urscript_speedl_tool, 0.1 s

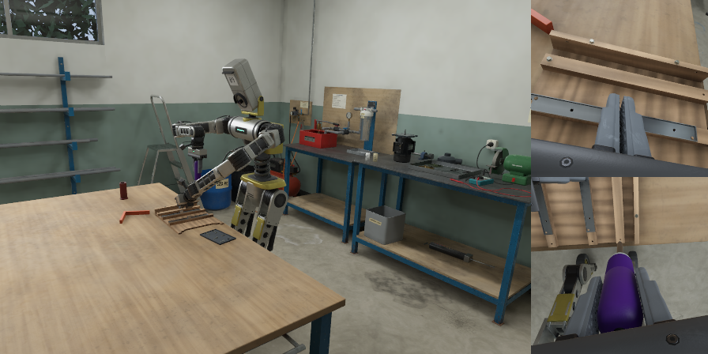R -357 482 1986, -1 100 -1, -71 0 70, 34. L -420 646 1860, -47 61 64, 81 0 59, 3. Base. Camera 708, 1 25 97, 100 -3 0

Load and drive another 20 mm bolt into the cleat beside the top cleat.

speedl(in_tool([0.001, 0.000, 0.015, 0.00, 0.00, 0.00]), a=5) # right
rq_move(200) # right
speedl(in_tool([-0.018, -0.001, 0.016, 0.00, 0.00, 0.00]), a=5) # left
rq_move(240) # left
set_base([0.000, 0.000, 0.00])
